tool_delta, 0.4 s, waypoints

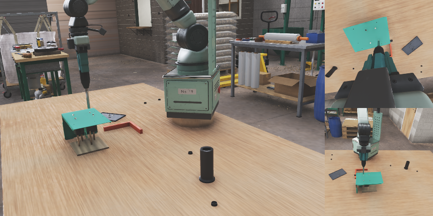R -311 177 1172, 0 100 2, -43 -2 90, 34. Camera 479, -2 29 96, 100 5 0

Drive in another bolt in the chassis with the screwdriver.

R538500481502501522466
